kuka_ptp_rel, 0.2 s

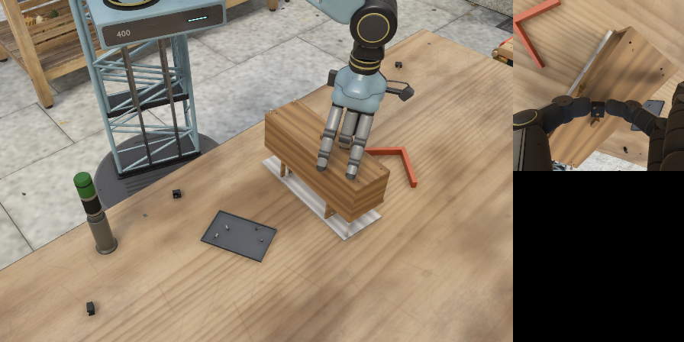R joints 4 50 47 90 138 -59 -80, 726 310 952, 1 -3 -100, 71 -71 2, 16, tips 0 -21 158, 30 115 165, 0 18 159, -30 115 164. Torso joints 505. Base. Camera 1377 -184 1638, -65 28 -71, 39 92 0

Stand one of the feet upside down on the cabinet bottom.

PTP_REL {A1 -0.64, A2 3.59, A3 2.00, A4 -5.60, A5 -2.20, A6 -3.35, A7 -10.95}
GRIP(15.0)
